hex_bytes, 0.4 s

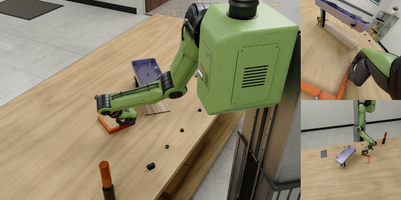R -145 916 1098, -10 98 17, 85 0 52, 0, tips 18 41 106, 19 50 107, 7 44 66, -10 42 59. Base. Camera 937, -2 58 81, 100 4 0

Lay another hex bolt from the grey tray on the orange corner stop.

7F87F68298017F7808FFF800800800800800800800800800800800800800800800
